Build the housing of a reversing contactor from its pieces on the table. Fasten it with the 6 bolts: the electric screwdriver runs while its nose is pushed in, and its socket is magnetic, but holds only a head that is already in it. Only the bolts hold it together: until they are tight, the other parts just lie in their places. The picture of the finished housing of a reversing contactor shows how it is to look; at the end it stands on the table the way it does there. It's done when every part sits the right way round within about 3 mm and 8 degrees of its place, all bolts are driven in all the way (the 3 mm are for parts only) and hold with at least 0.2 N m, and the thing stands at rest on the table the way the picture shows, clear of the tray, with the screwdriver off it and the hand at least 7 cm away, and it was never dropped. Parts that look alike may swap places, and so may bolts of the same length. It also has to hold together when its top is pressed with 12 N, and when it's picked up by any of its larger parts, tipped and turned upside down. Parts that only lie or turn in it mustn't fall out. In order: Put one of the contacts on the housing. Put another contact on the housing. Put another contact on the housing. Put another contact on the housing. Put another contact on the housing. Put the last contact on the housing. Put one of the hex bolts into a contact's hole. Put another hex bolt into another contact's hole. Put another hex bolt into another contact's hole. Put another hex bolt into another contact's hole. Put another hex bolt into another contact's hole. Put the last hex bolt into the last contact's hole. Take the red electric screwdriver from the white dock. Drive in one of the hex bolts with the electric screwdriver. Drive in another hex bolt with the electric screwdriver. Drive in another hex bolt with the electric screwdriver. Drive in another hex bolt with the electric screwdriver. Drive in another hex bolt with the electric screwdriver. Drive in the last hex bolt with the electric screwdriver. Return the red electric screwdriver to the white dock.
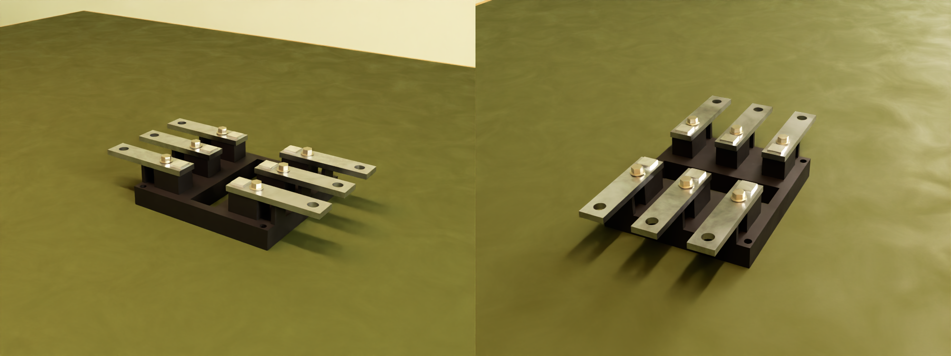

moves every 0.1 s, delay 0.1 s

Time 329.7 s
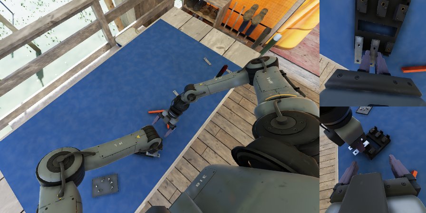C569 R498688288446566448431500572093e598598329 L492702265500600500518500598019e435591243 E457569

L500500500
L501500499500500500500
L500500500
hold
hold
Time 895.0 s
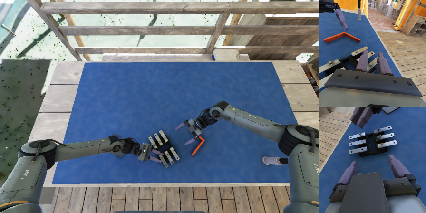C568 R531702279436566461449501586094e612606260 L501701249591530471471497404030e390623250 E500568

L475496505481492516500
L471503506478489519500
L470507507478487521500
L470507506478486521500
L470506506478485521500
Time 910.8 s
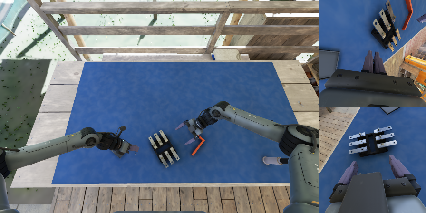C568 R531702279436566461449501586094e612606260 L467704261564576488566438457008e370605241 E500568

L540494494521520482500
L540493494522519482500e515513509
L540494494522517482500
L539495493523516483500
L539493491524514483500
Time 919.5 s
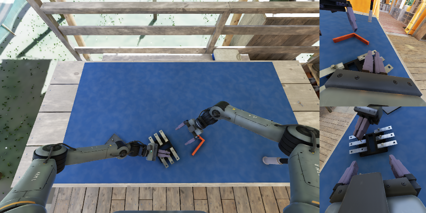C568 R531702279436566461449501586094e612606260 L513707253595529486486500401008e396629247 E500568

L500502500
L500502501
hold
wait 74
L500500499
L500501499
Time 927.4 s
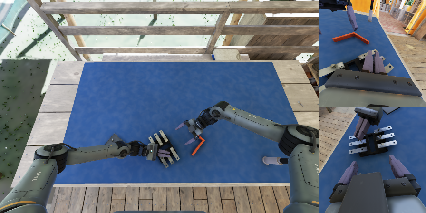C568 R531702279436566461449501586094e612606260 L513708253595529486486500401008e397630247 E500568

hold
L500502500
L501502500
hold
L501501500
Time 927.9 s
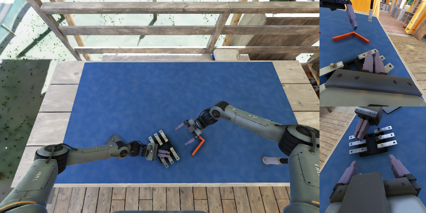C568 R531702279436566461449501586094e612606260 L513709253595529486486499401008e397630247 E500568

hold
hold
hold
hold
hold
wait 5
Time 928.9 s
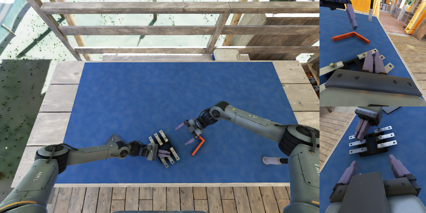C568 R531702279436566461449501586094e612606260 L513709253595529486486499401008e398630247 E500568

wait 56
L500501500
L501504500
L501506500
hold
hold
hold
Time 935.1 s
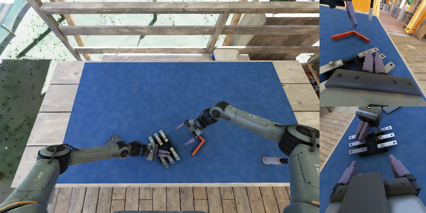C568 R531702279436566461449501586094e612606260 L513711253595529486486499401008e399631246 E500568

hold
hold
hold
hold
L501500500500500500513
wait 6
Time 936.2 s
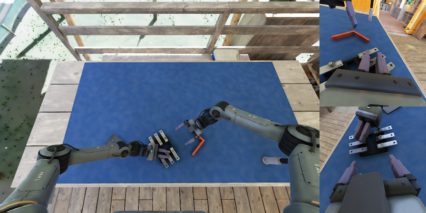C568 R531702279436566461449501586094e612606260 L513711253595529486486499401021e399631247 E500568

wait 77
L500498500
L498492501
L495483501
L493476502
L493474502
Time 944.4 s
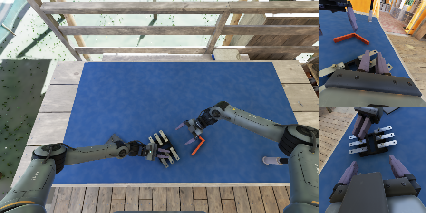C568 R531702279436566461449501586094e612606260 L512706253595529486486499401021e396629247 E500568

L496477501
L498486500
L499494500
hold
hold
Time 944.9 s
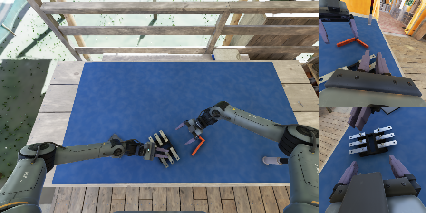C568 R531702279436566461449501586094e612606260 L510697254595529486486499401021e389624248 E500568

hold
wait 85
L499500500499500500507
L498500500497499501500
L495501502492497504509
L489503504483493507500
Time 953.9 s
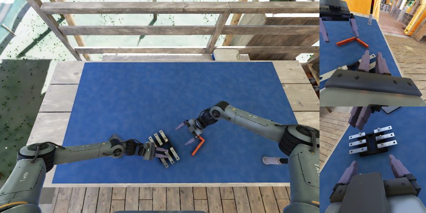C568 R531702279436566461449501586094e612606260 L509697254594530486487495401021e389624247 E500568

L483504506476490510500
L479506506471488513500
L478505506469486513500
L478506506470485513500
L478506506470484513500
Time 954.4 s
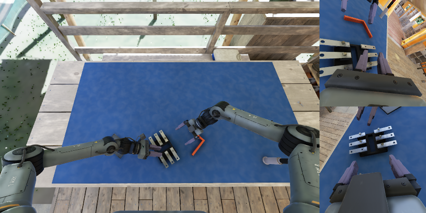C568 R531702279436566461449501586094e612606260 L499700257589543489514448416030e383620244 E500568

L478505506471482513500
L478505506472481513500e490491496
L478507506472480513500
L478506508473479512500
L478505507473478512500
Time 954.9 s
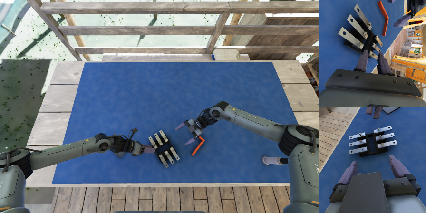C568 R531702279436566461449501586094e612606260 L487704261580559491553422466030e377616241 E500568

L478504507474477512500
L477503508475477511500
L477503507476476511500
L477504507477474511500
L478505507477473511500
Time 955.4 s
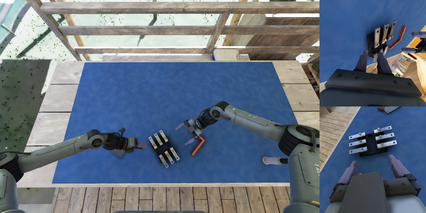C568 R531702279436566461449501586094e612606260 L474706265569572494570436532030e372612238 E500568

L478505507478473511500
L478504508480472511500
L478504507480471511500
L477505506481470510500e497495500
L477505506483469510500
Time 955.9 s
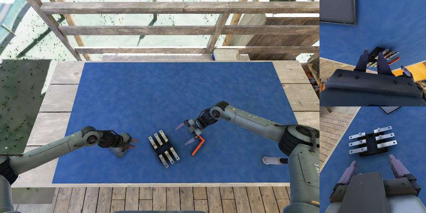C568 R531702279436566461449501586094e612606260 L461708269556583497546472584030e370610235 E500568

L478504506484469510500
L478504506484468509500
L477505507485468509500
L476505507487467509500
L477504507488466509500
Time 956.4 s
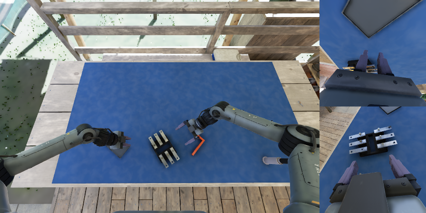C568 R531702279436566461449501586094e612606260 L448711272541591500489504599030e368609234 E500568

L477504507489466509500
L477504507490466508500
L476504506492466508500
L475505506493465508500
L477505506494464508500e500500500
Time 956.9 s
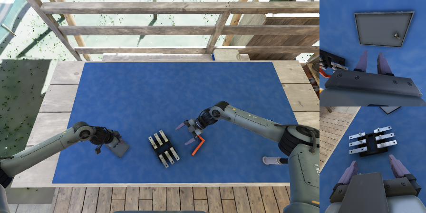C568 R531702279436566461449501586094e612606260 L435713276524597504429514569030e368609232 E500568

L478505506495465507500
L477504508496465507500
L476504508497464507500
L477503507499464507500
L479505506500469506500
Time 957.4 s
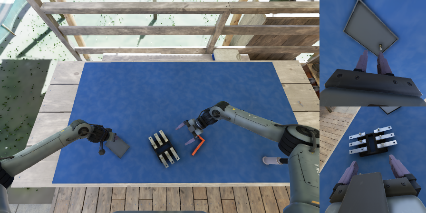C568 R531702279436566461449501586094e612606260 L422715280506600507400506507030e368610232 E500568

L485509505501476504500
L491509503501485503500
L496506501500493502500
L500503500
hold
